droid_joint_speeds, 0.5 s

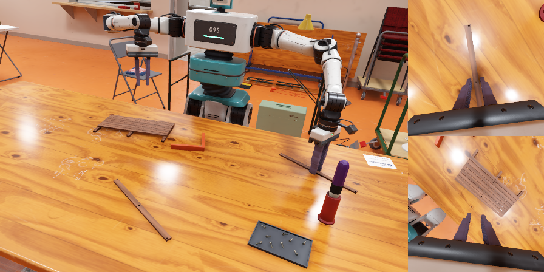R joints 88 61 -80 123 -86 98 22, 375 -249 178, 0 0 -100, 65 -76 0, 30. L joints 90 57 -120 54 -72 66 55, 508 543 14, 0 0 -100, 88 -48 0, 26. Torso joints 332. Base. Camera 1522 430 570, -85 -27 -44, -34 94 7

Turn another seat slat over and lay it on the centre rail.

[0.00, 0.00, 0.00, 0.00, 0.00, 0.00, 0.00, 0.77, 0.00, 0.00, 0.00, 0.00, 0.00, 0.00, 0.00, 1.00, 0.000, 0.000, 0.000, 0.000]
